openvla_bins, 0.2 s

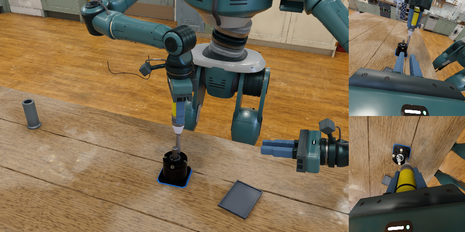R 12 -2 890, 0 84 55, -15 -54 83, 34. L 227 77 818, -91 -4 41, 38 -50 78, 16. Base. Camera 676, 1 -84 -55

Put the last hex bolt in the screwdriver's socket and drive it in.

128 128 128 128 128 128 52 128 128 128 128 128 128 37 128 128 128
